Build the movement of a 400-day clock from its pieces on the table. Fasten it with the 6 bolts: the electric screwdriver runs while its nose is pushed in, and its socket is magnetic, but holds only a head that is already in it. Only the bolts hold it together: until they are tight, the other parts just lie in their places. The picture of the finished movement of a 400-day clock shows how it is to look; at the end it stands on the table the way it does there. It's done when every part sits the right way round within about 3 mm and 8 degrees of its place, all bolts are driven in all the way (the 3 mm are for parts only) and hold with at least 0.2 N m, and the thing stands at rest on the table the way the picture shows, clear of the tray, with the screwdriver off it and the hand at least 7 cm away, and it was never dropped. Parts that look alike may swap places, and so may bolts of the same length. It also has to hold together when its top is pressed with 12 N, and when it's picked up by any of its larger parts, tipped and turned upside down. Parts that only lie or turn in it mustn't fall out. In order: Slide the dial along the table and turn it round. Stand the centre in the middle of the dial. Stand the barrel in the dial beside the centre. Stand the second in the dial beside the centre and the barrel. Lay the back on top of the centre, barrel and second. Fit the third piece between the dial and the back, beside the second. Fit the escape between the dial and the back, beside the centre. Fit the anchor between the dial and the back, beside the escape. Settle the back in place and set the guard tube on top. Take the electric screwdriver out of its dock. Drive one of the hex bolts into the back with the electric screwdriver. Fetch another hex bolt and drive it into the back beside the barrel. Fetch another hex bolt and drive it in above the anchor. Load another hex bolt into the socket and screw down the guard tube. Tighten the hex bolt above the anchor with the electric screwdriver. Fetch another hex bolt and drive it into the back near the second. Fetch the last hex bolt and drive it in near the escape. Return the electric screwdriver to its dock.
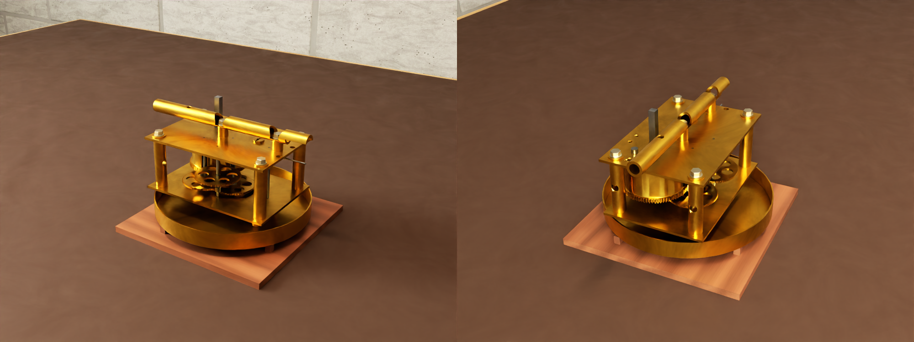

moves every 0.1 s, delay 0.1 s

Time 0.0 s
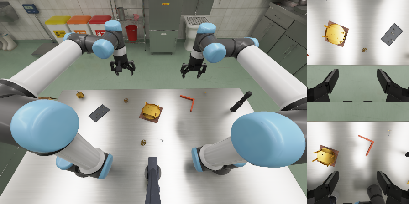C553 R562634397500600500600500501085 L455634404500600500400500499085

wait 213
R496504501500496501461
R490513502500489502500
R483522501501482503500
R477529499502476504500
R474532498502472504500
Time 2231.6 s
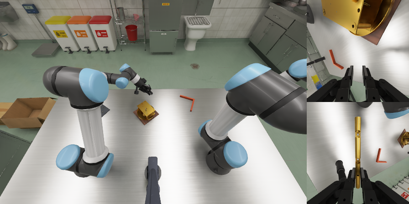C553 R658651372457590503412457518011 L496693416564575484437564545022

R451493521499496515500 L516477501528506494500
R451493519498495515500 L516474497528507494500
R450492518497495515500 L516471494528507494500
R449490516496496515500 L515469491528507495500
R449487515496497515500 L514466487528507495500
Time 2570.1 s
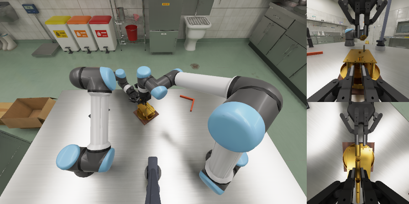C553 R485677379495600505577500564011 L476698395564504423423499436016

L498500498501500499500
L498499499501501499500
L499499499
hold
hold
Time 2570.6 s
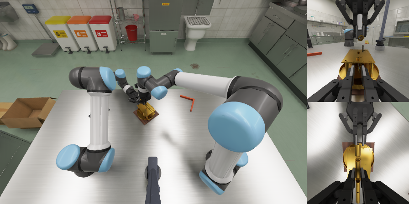C553 R485677379495600505577500564011 L475698394564504423423500436016

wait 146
L499500501
L496500504
L493500506500498500500
L489501504500495500500
L487502500501491500510
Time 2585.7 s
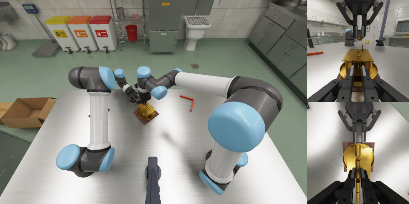C553 R485677379495600505577500564011 L473698396565504424424500435016

L486502496501488501500
L486502492501486501500
L488502489501487501500
L490502488501488502500
L493502487501489502500
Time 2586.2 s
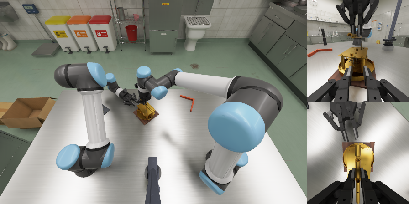C553 R485677379495600505577500564011 L466699392580505440440500420026

L497503487501491501500
L504502490501495501500
L507501494
L505500497
hold
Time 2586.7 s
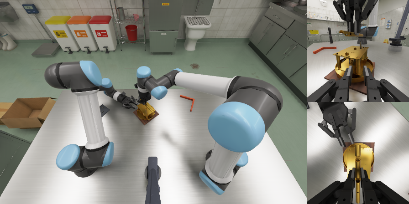C553 R485677379495600505577500564011 L466700387586507450450500414026

L500500500
hold
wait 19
L501500499
L504500498
L506501496
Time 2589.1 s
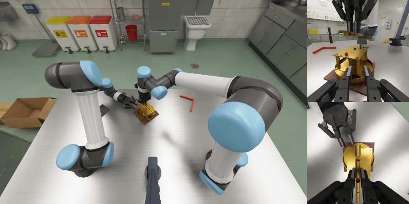C553 R485677379495600505577500564011 L467700387586507450449500414026

L507501495
L508501495
L508501495
L508501495
L508501495
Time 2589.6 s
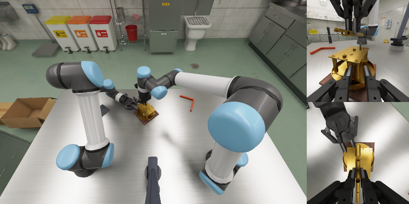C553 R485677379495600505577500564011 L471701384586507449449500414026

L508501495
L508501496
L507501496
L505501497
L503500498
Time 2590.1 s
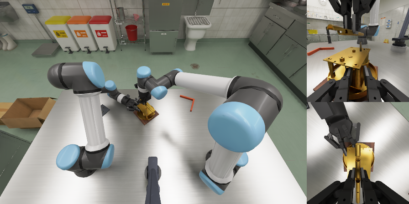C553 R485677379495600505577500564011 L475701382586507449449500414026

hold
hold
L500500500
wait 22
L501500499
L501500499500500501500
hold
hold
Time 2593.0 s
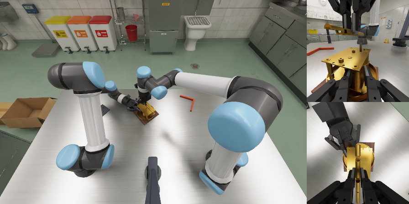C553 R485677379495600505577500564011 L476701381586508450449500414026

L501500499
L501499499
L501499499500500501500
hold
L500500500
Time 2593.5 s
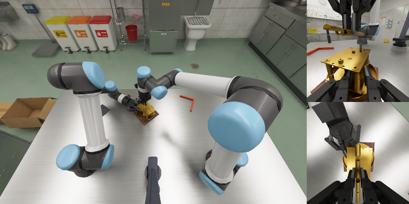C553 R485677379495600505577500564011 L476701381586509450449499414026

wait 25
L501500499
L501500499500500499500
hold
hold
hold
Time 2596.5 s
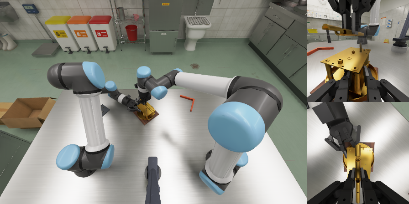C553 R485677379495600505577500564011 L476701381586508450449500414026

hold
hold
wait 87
L500500499
hold
hold
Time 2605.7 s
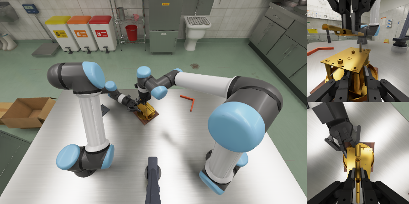C553 R485677379495600505577500564011 L476701380586508450449500414026

hold
L500500499
hold
hold
hold
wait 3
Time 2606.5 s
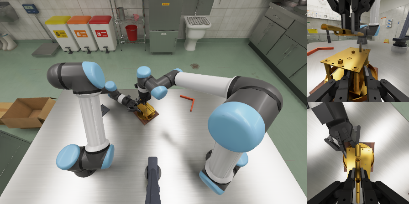C553 R485677379495600505577500564011 L476701380586508450449500414026

hold
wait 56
L499499501
L498499501
L497500501
hold
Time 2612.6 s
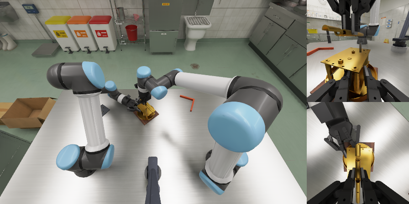C553 R485677379495600505577500564011 L476701380586508450449500414026

hold
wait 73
L498500501
L494499503
L490499506
L487499508
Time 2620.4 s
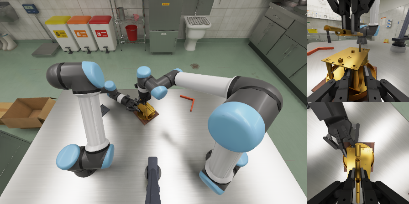C553 R485677379495600505577500564011 L474701381586508450449500414026

L485499510
L484499510
L485499508500497500500
L488498505500490499500
L490497502500485498508
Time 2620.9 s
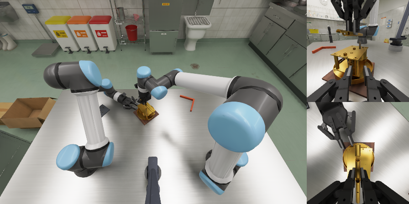C553 R485677379495600505577500564011 L466700386587508451451500413026

L492497500499483498500
L494498499498483499500
L497499499498483500500
L500499498497483500500
L502499497496483500500
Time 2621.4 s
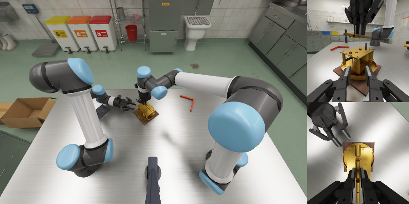C553 R485677379495600505577500564011 L463699386598505479479498402034

L503500498497485500500
L507500499498490500500
L508500500499495500500
hold
hold
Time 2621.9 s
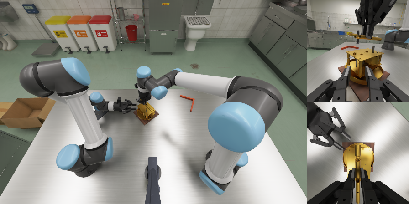C553 R485677379495600505577500564011 L465699385600504501501494400034

hold
hold
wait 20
L502500500
L505500500
L508500500
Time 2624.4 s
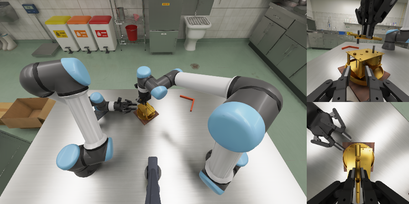C553 R485677379495600505577500564011 L466699385600504501501494400034

L508500500
L508500500499499500500
L508501500
L508501500500500500500
L508501500
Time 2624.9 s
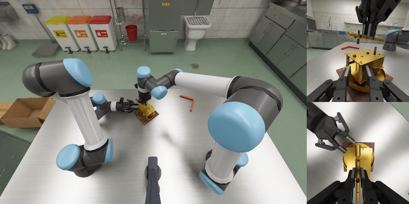C553 R485677380495600505577500564011 L470699386600504501502493400034

L509500500
L509500500
L508500500
L506501500
hold
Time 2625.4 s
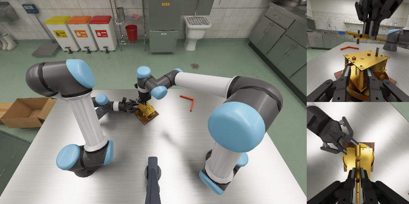C553 R485677379495600505577500564011 L475699386600504501501493400034

L501500500
hold
hold
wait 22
L501500500
hold
